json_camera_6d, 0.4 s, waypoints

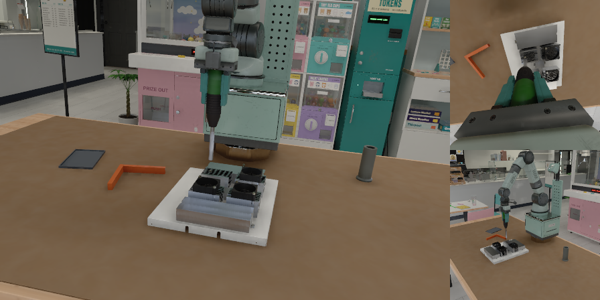R -26 -124 887, -7 94 33, 98 13 -17, 37. Camera 428, 7 -94 -33
{"arm": {"position": [-0.026, -0.124, 0.887], "rotation": [0.207, -0.310, 0.928, 0.976, 0.130, -0.174], "gripper": 0.037}}

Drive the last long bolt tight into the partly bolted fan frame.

{"arm": {"position": [-0.026, -0.109, 0.894], "rotation": [0.207, -0.310, 0.928, 0.976, 0.130, -0.174], "gripper": 0.001}}
